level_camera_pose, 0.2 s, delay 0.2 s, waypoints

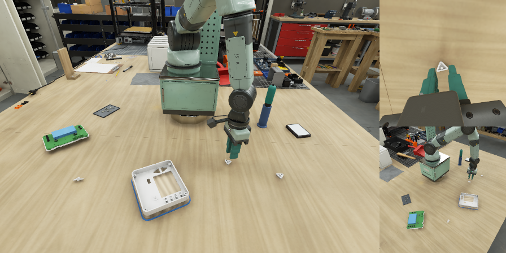R 165 481 535, 0 100 0, 23 0 -97, 22. Camera 534, 1 57 82, 100 -2 0
R541620384500600500523500403022

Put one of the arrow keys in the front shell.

R541624385500600500527500404022
